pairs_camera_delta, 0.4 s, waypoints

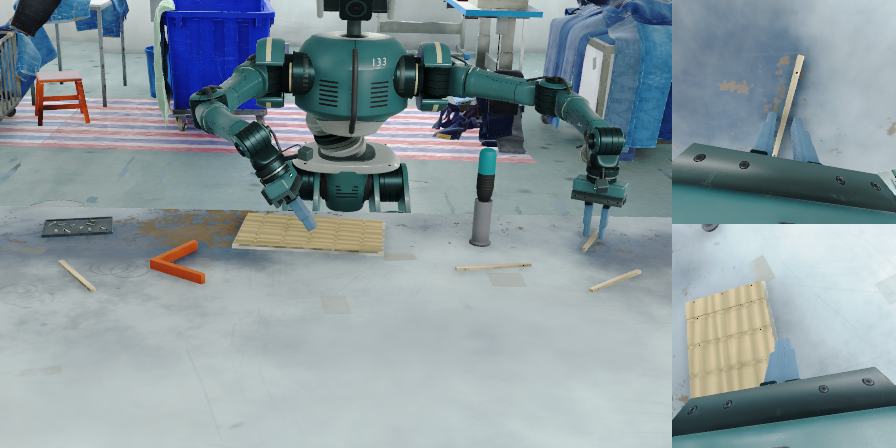R -54 -1 1805, 54 80 24, -10 35 -93, 0. L 577 17 1954, -3 94 35, -87 -19 45, 22. Base. Camera 705, 3 -94 -35

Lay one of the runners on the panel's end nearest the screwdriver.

R: position x=+0 y=+0 z=+0 | L: position x=+0 y=+3 z=+1 rotation rx=-0.1 ry=+0.0 rz=+0.0
